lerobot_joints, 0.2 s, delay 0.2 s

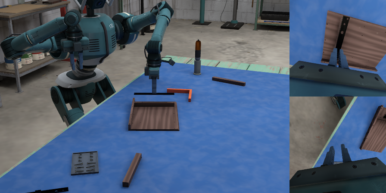R joints 108 69 -78 110 -73 114 -114, 374 -329 258, 0 1 -100, 35 94 1, 22. L joints 116 5 -127 79 -55 64 103, 497 10 91, 1 -1 -100, 71 -71 1, 7. Torso joints 277. Base. Camera 1747 -1204 747, -68 63 -37, 68 73 -1
{"right_j1.pos": 107.9, "right_j2.pos": 68.8, "right_j3.pos": -77.8, "right_j4.pos": 110.3, "right_j5.pos": -72.6, "right_j6.pos": 114.3, "right_j7.pos": -113.7, "right_grip.pos": 20, "left_j1.pos": 115.7, "left_j2.pos": 4.6, "left_j3.pos": -127.0, "left_j4.pos": 79.2, "left_j5.pos": -54.9, "left_j6.pos": 64.2, "left_j7.pos": 102.6, "left_grip.pos": 6, "t1.pos": 276.8, "forward.pos": 0.0, "left.pos": 0.0, "turn_left.pos": 0.0}

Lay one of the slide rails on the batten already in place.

{"right_j1.pos": 107.9, "right_j2.pos": 68.8, "right_j3.pos": -77.8, "right_j4.pos": 110.3, "right_j5.pos": -72.6, "right_j6.pos": 114.3, "right_j7.pos": -113.6, "right_grip.pos": 20, "left_j1.pos": 113.0, "left_j2.pos": 3.9, "left_j3.pos": -128.5, "left_j4.pos": 78.8, "left_j5.pos": -56.4, "left_j6.pos": 62.0, "left_j7.pos": 103.1, "left_grip.pos": 0, "t1.pos": 276.8, "forward.pos": 0.0, "left.pos": 0.0, "turn_left.pos": 0.0}
